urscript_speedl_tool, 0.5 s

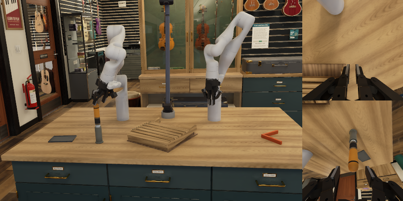R -305 375 1542, -39 87 31, -61 0 -79, 61. L 352 438 1673, -1 100 0, 79 1 -61, 14. Camera 633, -1 24 97, 100 4 0

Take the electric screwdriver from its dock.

speedl(in_tool([-0.002, 0.004, 0.079, 0.00, -0.01, 0.00]), a=5) # right
rq_move(116) # right
speedl(in_tool([0.000, 0.000, 0.000, 0.00, 0.00, 0.00]), a=5) # left
rq_move(213) # left
